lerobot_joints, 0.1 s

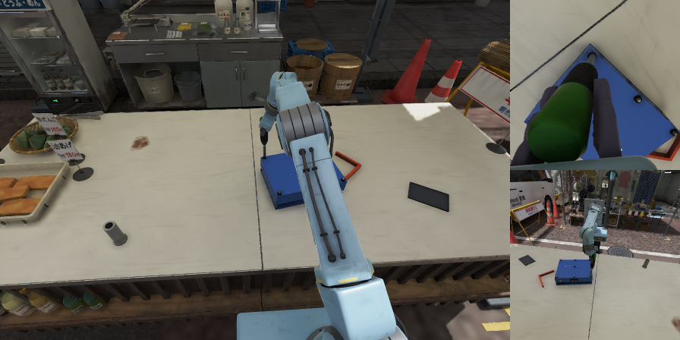R joints -11 60 -18 50 15 72 81, 785 95 250, 21 25 -95, 91 -40 9, 31. Torso joints 577. Base. Camera 20 180 806, 69 -4 -72, -6 -100 0
{"j1.pos": -10.6, "j2.pos": 60.3, "j3.pos": -18.4, "j4.pos": 50.1, "j5.pos": 15.0, "j6.pos": 72.5, "j7.pos": 81.4, "grip.pos": 42, "t1.pos": 577.2, "forward.pos": 0.0, "left.pos": 0.0, "turn_left.pos": 0.0}

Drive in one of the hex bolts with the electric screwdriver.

{"j1.pos": -10.7, "j2.pos": 60.0, "j3.pos": -18.3, "j4.pos": 50.6, "j5.pos": 15.5, "j6.pos": 71.5, "j7.pos": 81.3, "grip.pos": 0, "t1.pos": 577.3, "forward.pos": 0.0, "left.pos": 0.0, "turn_left.pos": 0.0}
